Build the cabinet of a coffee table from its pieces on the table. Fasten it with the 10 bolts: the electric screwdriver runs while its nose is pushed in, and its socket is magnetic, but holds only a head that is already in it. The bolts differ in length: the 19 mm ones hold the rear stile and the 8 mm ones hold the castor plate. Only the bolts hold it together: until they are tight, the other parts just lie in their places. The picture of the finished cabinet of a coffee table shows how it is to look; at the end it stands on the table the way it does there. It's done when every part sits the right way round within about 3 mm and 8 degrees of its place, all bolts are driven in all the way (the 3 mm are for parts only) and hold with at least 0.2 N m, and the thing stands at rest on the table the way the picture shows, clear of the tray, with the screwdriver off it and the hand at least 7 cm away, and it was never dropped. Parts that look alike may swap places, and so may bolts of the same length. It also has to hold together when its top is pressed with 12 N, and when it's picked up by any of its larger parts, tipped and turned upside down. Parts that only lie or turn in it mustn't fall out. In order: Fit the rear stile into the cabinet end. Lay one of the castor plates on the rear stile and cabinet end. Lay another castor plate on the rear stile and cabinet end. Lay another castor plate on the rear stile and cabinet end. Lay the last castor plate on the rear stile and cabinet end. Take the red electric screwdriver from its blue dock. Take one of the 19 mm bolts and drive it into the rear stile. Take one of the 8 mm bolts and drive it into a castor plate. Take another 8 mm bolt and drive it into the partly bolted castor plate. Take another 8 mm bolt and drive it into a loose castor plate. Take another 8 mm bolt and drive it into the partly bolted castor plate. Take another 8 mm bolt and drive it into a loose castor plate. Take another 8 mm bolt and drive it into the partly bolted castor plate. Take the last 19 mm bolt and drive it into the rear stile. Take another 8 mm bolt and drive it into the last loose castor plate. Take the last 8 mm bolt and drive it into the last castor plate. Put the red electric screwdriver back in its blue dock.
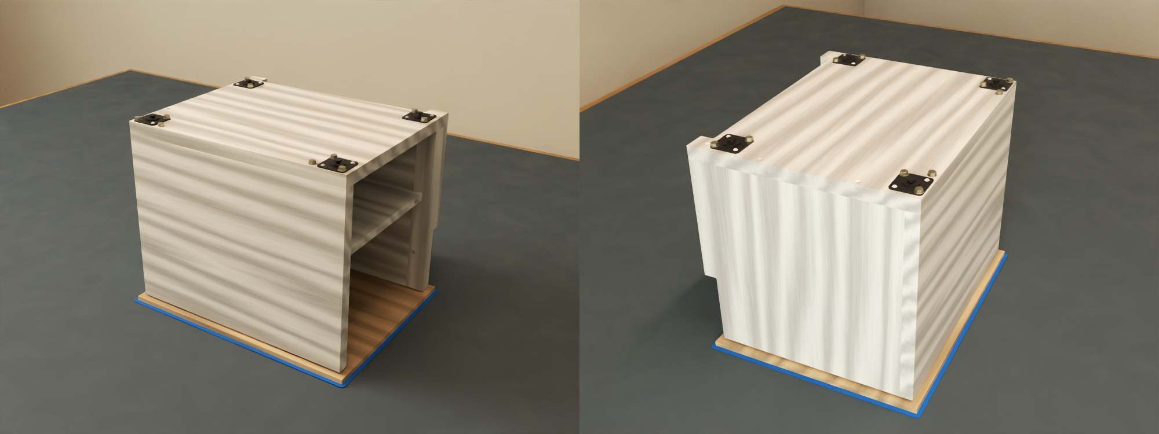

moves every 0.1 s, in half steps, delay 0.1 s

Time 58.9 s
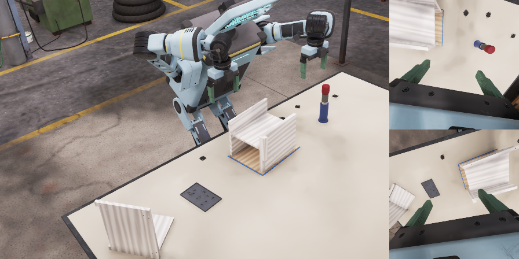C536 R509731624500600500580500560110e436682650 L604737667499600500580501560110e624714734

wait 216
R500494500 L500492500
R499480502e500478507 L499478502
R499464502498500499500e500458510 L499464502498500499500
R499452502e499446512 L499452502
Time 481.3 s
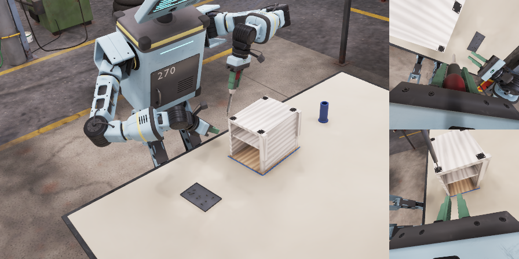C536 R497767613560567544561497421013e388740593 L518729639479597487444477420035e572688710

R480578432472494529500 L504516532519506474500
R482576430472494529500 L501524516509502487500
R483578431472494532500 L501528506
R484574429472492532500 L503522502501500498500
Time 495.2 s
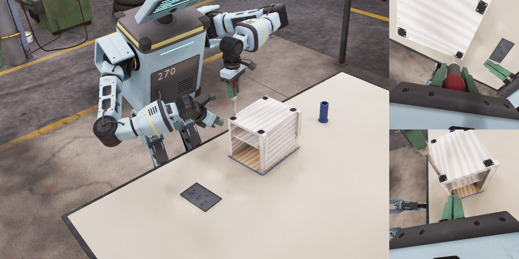C536 R503763624558569543560500420002e397741593 L518744647500600501439501421035e569687705

L497508500
hold
L498508499
L498510499
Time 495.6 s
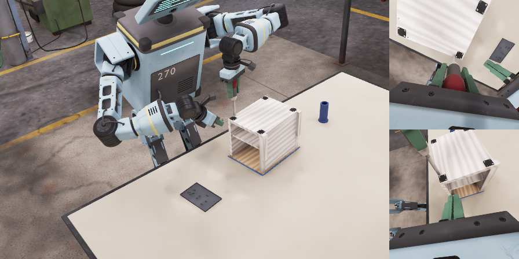C536 R504763624558569543560500420002e397741593 L518744647501600501438502421035e569687704

L498510499
hold
L500508500
hold
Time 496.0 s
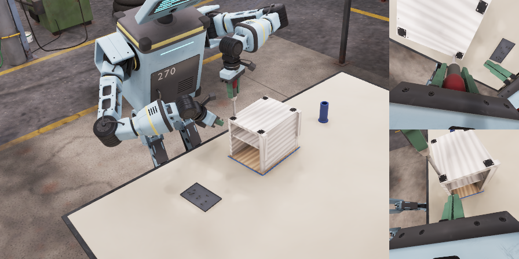C536 R504763624558569543560500420002e397741593 L518744647501600502439502421035e569687704

hold
hold
hold
hold
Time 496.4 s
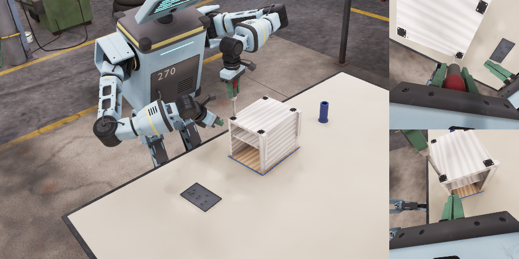C536 R504763624558569543560500420002e397741593 L518744647500600502438502421035e569687704

hold
hold
L500510500
hold
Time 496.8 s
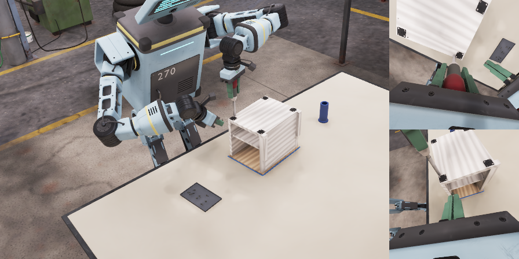C536 R504763624558569543560500420002e397741593 L518744647500600502438502421035e569687704

hold
hold
hold
hold
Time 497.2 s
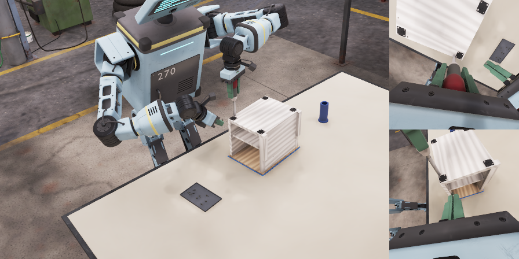C536 R504763624558569543560500420002e397741593 L518744647500600502439501421035e569687704

hold
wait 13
L500500500
L498490499
L498482499
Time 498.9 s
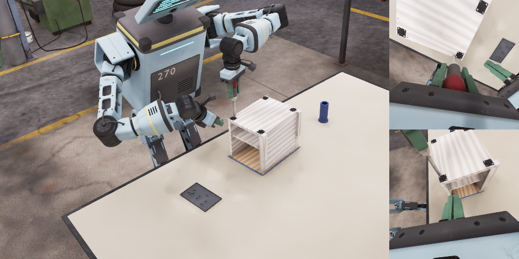C536 R504763624558569543560500420002e397741593 L518744647500600502438501421035e569687704

L500468497499500502500
L497452490494500508500
L496450482488496516500
L495458466478492534500
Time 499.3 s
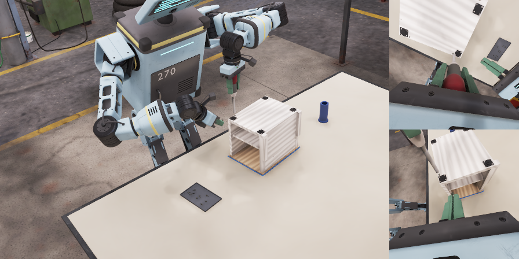C536 R503762624558569543560500420002e397741593 L518736645496600499439496421035e569685707

L494470454469490547500
L493482455470492545500
L491490464476494537500
L489502477486496522500e509522514
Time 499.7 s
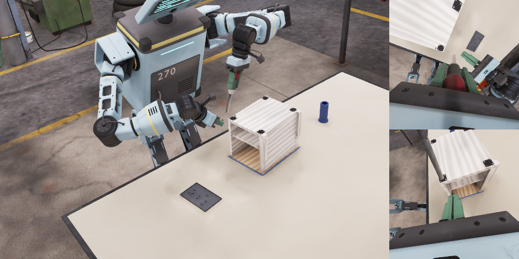C536 R504763624558569543560500420002e397741593 L517730637470593480449466421035e574692713

L488514489
L492512497
hold
hold
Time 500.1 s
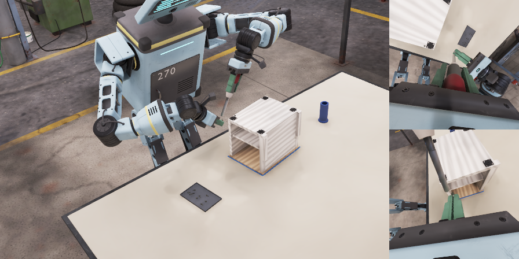C536 R503763623558569543560500420002e397741593 L515732634462589473454457423035e575695714

hold
hold
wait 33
L502502497
L503508492
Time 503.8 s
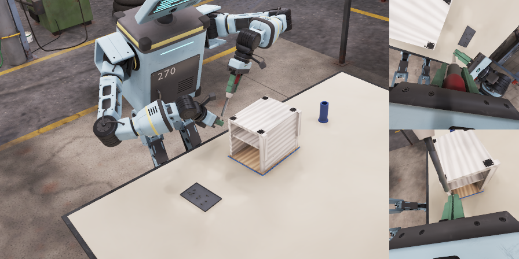C536 R504763624558569543560500420002e397741593 L515732634462589473454457423035e575695714

L504512491
L504512491
R500498500 L502508494
L498504496
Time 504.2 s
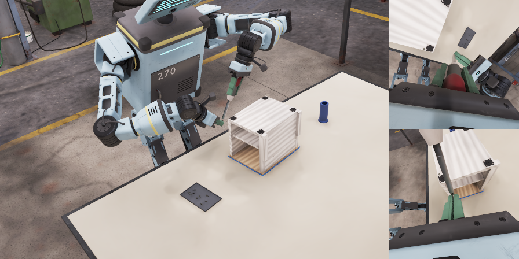C536 R504763624558569543560500420002e397741593 L516735632462589473454457423035e575696713

hold
hold
hold
L500502503
L499502504
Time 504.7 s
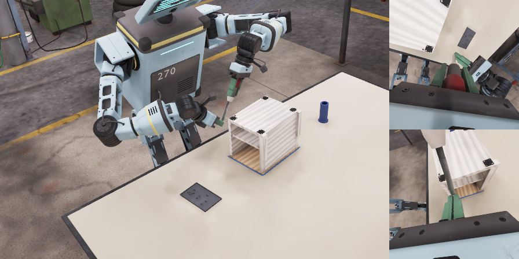C536 R503763623558569543560500420002e397740593 L516735631462589473454457423035e575697713

L499502504
hold
R498498499 L497500500
L494500498
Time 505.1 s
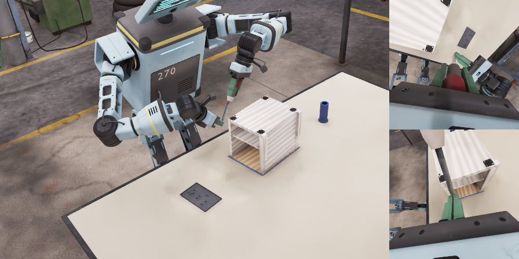C536 R504763624558569543560500420002e397740593 L516735632462588473454456423035e575697713

L495500496
L500500497
L502500497
L504502498
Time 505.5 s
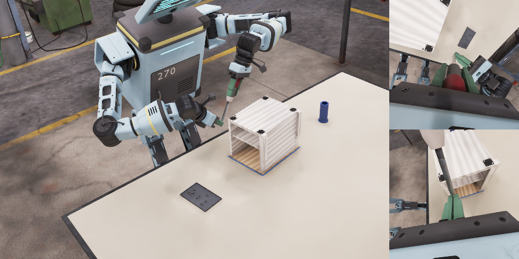C536 R503763623558569543560500420002e397740593 L515735631462589474454457423035e575697712

R502498501501500498500 L502504501
hold
L498502503
L499500502
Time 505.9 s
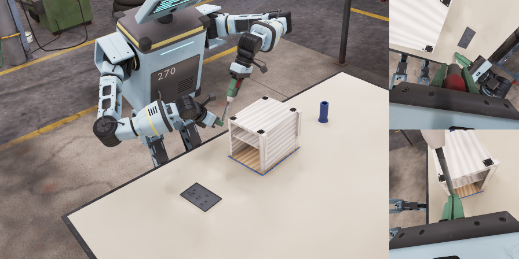C536 R504763623558569543560500420002e397741593 L516735632461588473454456423035e575697713

hold
R500498500 L500502497490528490500
L500502497471566479500
L500500500461588472500
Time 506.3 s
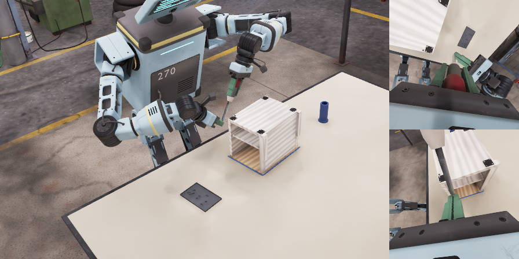C536 R504763623558569543560500420002e397741593 L516735632462588473446455428035e575697713

L500498500460592471500
L500498500461592472500
L498500499461590472500e498508496
L500500500484536488500
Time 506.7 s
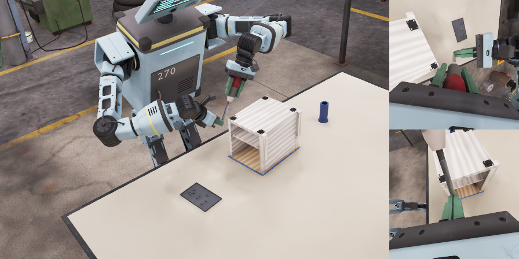C536 R504762624558569543560500420001e397741593 L515735632462588473408461504035e575702712

L500498500518460513500
L502500501536418526500
L502498501540408527500
L500498500542408528500
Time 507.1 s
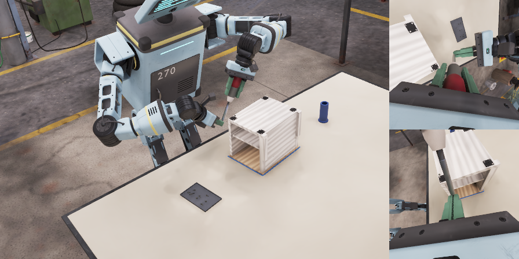C536 R504763624558569543560500420001e397740593 L515736632462588473412456481035e575701712

L500498500540410527500e499478504
L500498500529436518500
L502498501511472508500
hold
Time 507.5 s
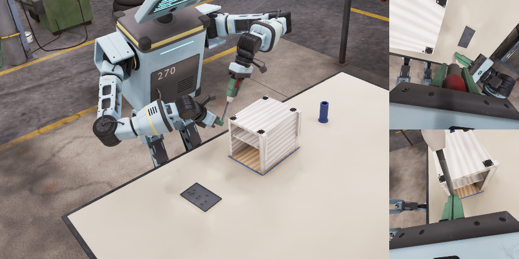C536 R504762623558569543560500420001e397740593 L515735631462589474451457424035e575697712

hold
L500498500
hold
hold
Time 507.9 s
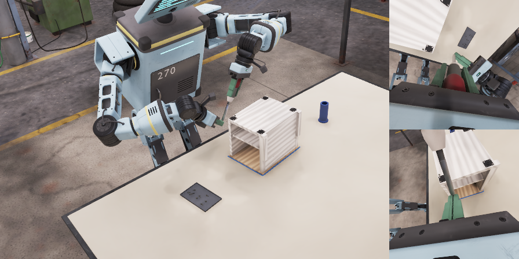C536 R504762623558569543560500420001e397740593 L515736632462588473454457422035e575697713

hold
hold
hold
hold
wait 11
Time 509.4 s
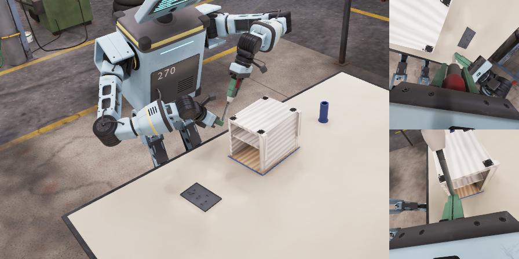C536 R504762624558569543560500420001e397740593 L515736632462588473454457423035e575697713

R500502500500500500514
R500502500500500500511
L502496501
hold
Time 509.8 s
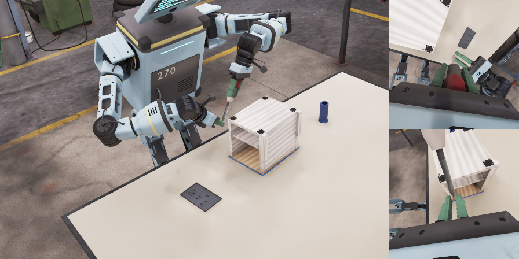C536 R504763624558569543560500420012e397741593 L516735632462589473454457422035e575697713

R498496499 L502496501
R491490496 L503490502
R482488487499502502500 L505482506501500498500
R473492473501508508500 L504480515507502490500
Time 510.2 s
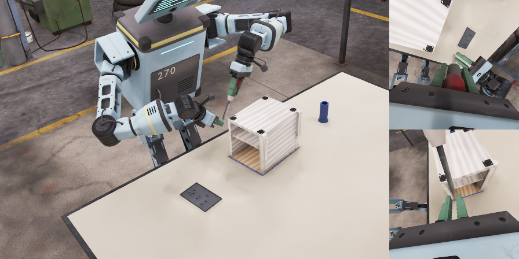C536 R502761622558569543559500419012e395739593 L516733632462589474454457422035e575696713

R468504459506516519500 L501482523512504479500
R469534448510530534500 L490488530523508465500
R473564441513542544503 L484498533529510457500
R477574436512550545500 L486506529527508460500
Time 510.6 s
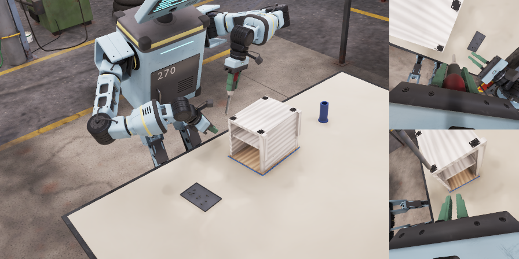C536 R496766613551577537543514411013e392737592 L515731638480597487444478420035e572689709

R477576434509552546495 L491512523522506469500
R475576435506554546500 L495520514513504482500
R473576436503556544500 L496528505506502492500
R471576437499558542500 L499524502
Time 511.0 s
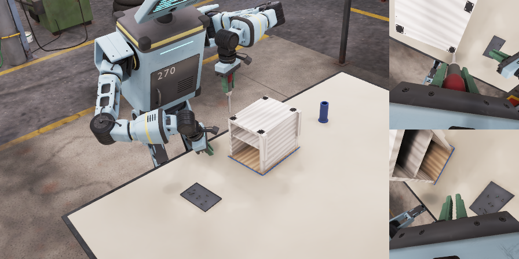C536 R490785597532592523490528404009e396737591 L513736642499600502438501421035e564683699

R470576439496560539500 L499518502
R470574439493562537500
R471570442491560533500
R474566444489558529500
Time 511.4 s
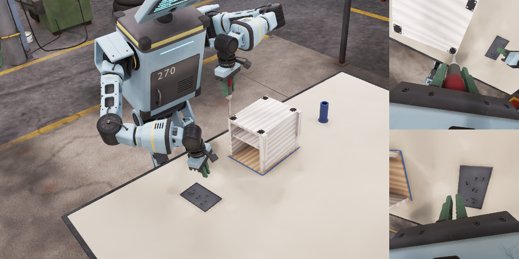C536 R484800585514598511447517417009e400738592 L513738642500600502438501421035e565684699

R476560451488550523500
R483554465490534517500
R490546480493520510500
R496536492
